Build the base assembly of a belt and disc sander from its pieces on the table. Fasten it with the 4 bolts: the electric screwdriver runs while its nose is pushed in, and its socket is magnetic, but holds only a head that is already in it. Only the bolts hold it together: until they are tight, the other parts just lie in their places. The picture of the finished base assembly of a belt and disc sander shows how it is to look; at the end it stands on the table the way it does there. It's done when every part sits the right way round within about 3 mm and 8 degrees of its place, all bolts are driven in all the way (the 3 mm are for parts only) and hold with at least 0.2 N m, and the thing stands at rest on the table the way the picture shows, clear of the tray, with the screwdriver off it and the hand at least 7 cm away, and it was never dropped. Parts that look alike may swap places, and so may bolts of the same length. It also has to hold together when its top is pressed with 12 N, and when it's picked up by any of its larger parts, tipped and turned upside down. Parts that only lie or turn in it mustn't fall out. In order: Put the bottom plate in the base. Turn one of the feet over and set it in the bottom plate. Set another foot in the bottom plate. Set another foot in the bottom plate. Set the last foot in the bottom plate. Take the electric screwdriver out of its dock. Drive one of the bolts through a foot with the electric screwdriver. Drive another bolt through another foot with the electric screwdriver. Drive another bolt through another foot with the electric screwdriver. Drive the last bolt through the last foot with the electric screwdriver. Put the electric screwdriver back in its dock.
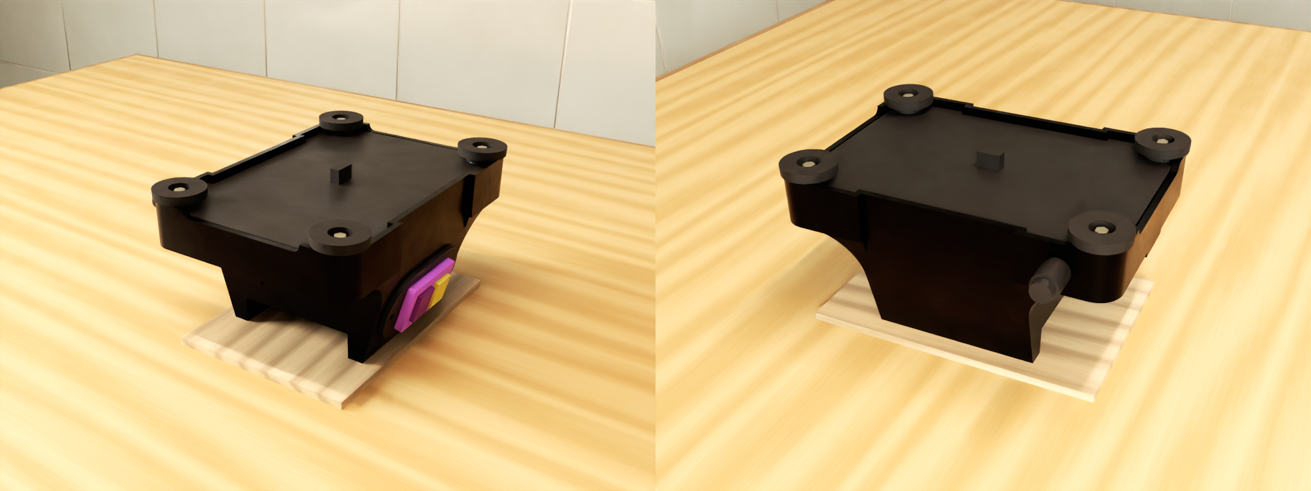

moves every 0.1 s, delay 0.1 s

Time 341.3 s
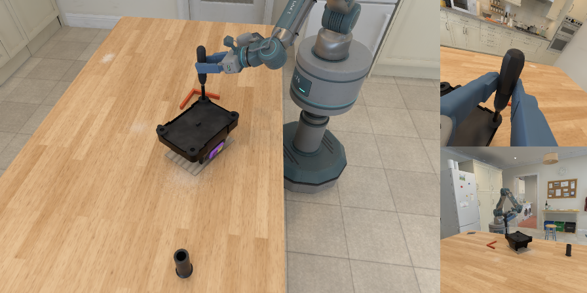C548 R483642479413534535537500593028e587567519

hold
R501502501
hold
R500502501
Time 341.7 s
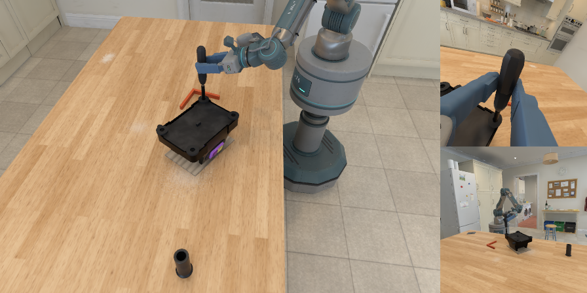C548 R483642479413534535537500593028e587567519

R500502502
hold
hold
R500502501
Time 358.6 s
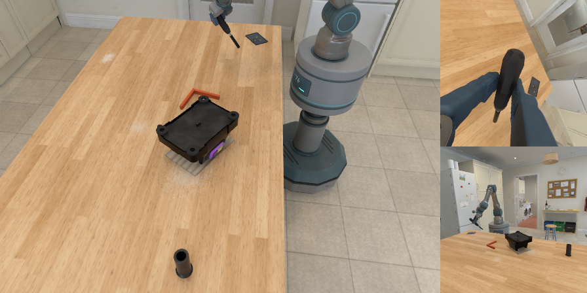C548 R501657596499578563576460551028e580554567

R516513547493508495500
R516513546493508495500
R516512545493508496500
R516512545493508496500
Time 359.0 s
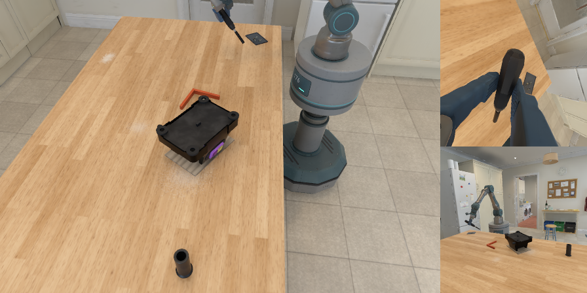C548 R508664617513584553578459546028e577555578

R517512545493508497500
R517512545492508498500
R518512545492507498500
R518513545492507498500
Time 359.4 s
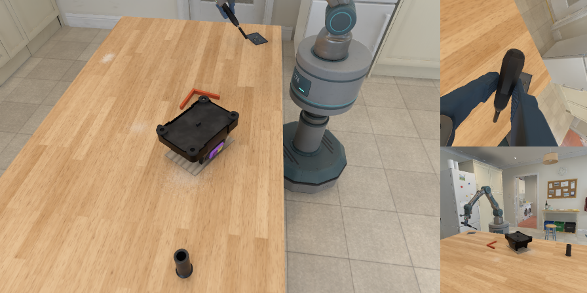C548 R514670637522589540582460541028e574558590

R517513545492508499500
R517513545492508500500
R518513544493507501500
R518514543493507501500
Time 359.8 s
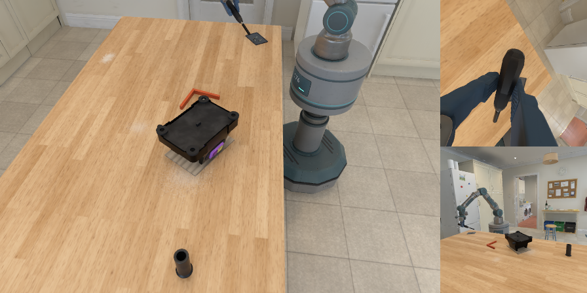C548 R521677657528593526586464537028e573564605

R518514543493507502500
R517516543493507502500
R516516540493506503500
R514516535494506503500
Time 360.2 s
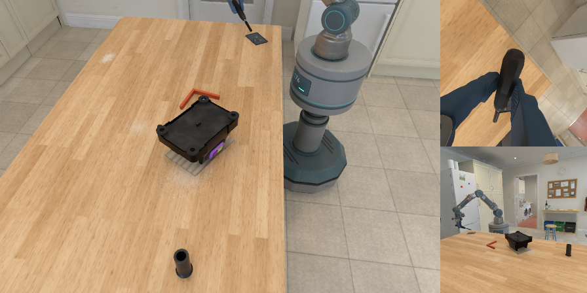C548 R528684676527595512590470531028e573572620

R513516528496505502500
R510517521497503502500
R507516514498502502500
R504513507
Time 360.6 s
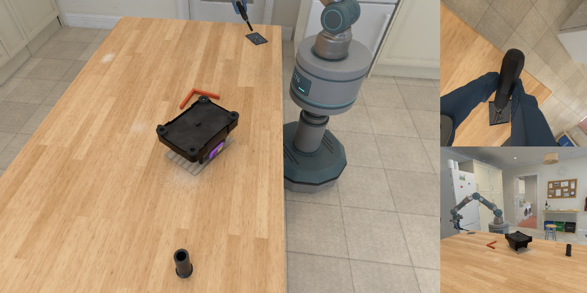C548 R533693688524597503593476527028e573578629

R501509501
R501503499
hold
hold
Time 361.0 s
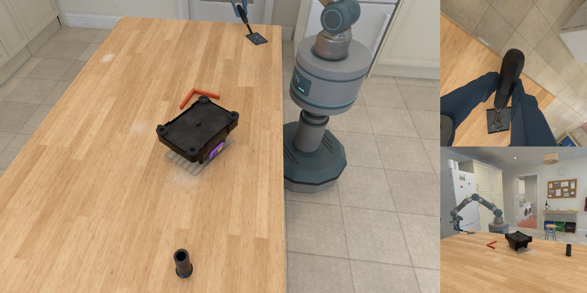C548 R533697689524597503593476526028e572580630

hold
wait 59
R501498498
R502499496
R502499495
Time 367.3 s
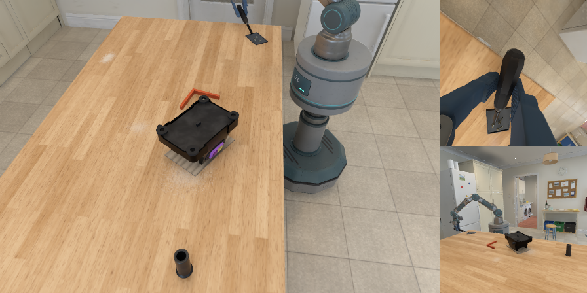C548 R533697689524597503593476526028e572580630

R502499494
R502499494
R503499494
R503499494
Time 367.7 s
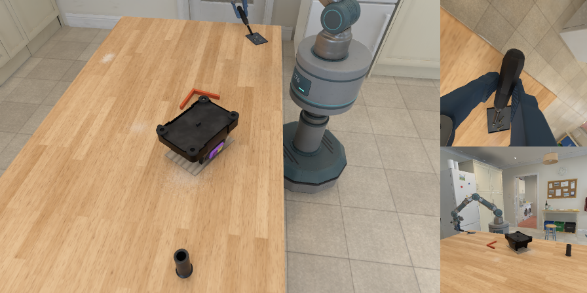C548 R534698686524597503593476526028e573578629

R503499495
R503499495
R503500494
R503500494
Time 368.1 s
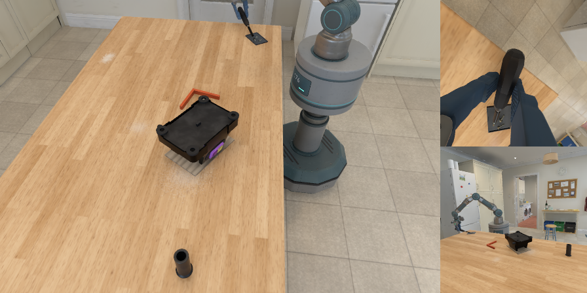C548 R535698684524597503593476526028e573577628

R503500495
R503499495
R503499495
R502499495
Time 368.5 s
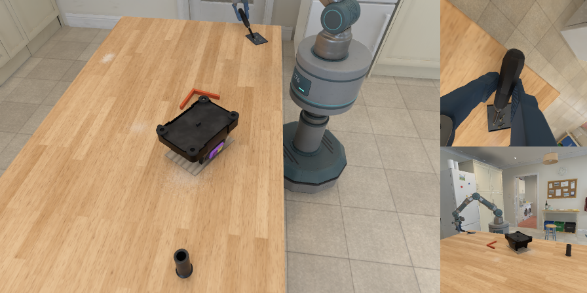C548 R536699682524597503593476526028e573577627

R502499496
R502499497
R502500497
R502500497
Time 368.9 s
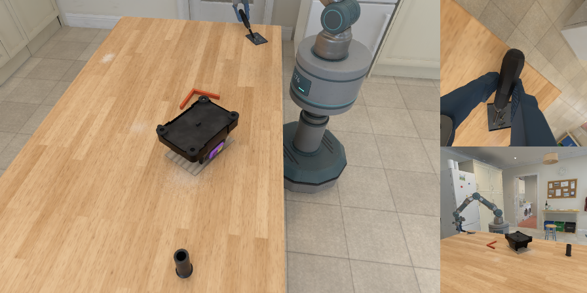C548 R536700681524597503593476526028e573576627

R502499497
R502498497
R502497498
R501495499
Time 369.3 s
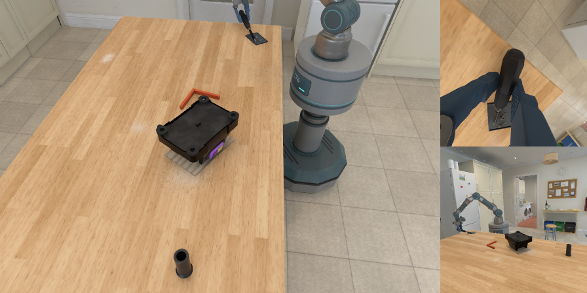C548 R537700680524597503593476526028e573576626

R501494500
R500494502
R500494503
R499495504
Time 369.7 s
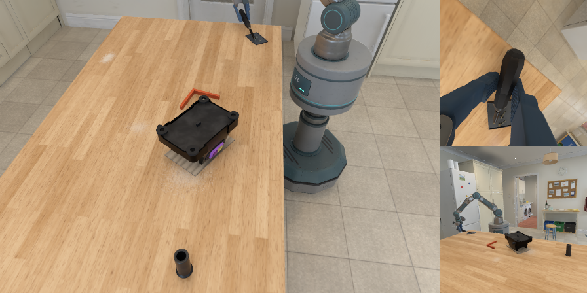C548 R536699680524597503593476526028e574576626

R499495504
R500495504
R500495504
R499495505
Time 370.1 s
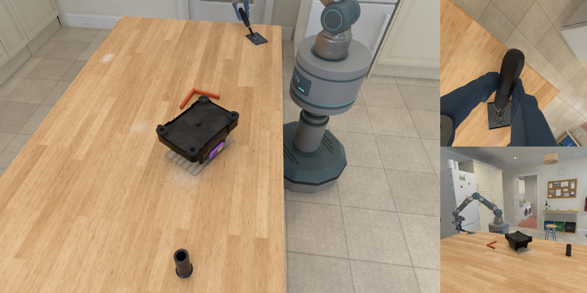C548 R536697682524597503593476526028e573576627

R499496505
R499496504
R499496504
R499495504
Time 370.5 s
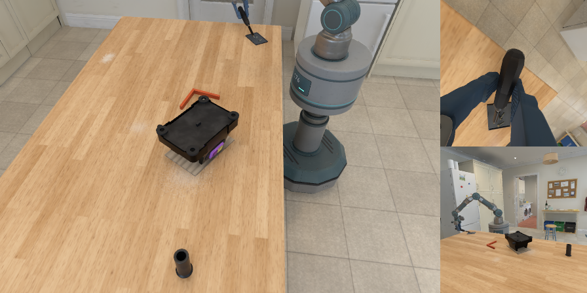C548 R535696684524597503593476526028e573577628

R500496505
R500496505
R499496504
R499496503
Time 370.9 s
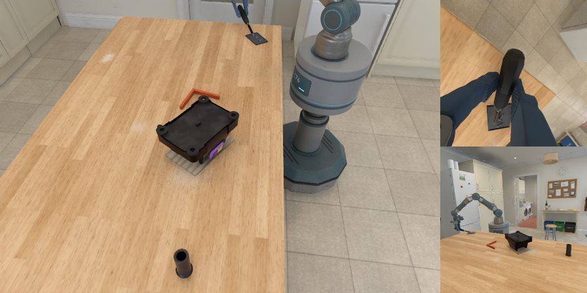C548 R534696687524597503593476526028e573578629

hold
hold
hold
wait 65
R501495499
